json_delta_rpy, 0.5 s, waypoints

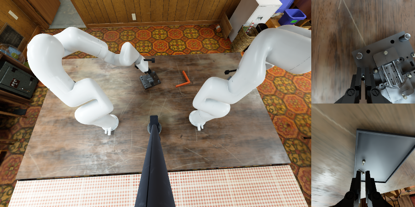R 325 -687 52, -22 -26 -94, 75 -66 0, 8. L 478 27 61, 0 -48 -88, -100 0 0, 6. Camera -104 -3 782, 36 -2 -93, -5 -100 0

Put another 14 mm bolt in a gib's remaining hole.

{"right": {"position": {"x": -0.1, "y": -1.1, "z": -14.9}, "grip": 0.10}, "left": {"position": {"x": 0.8, "y": -0.3, "z": -5.3}, "grip": 0.00}}
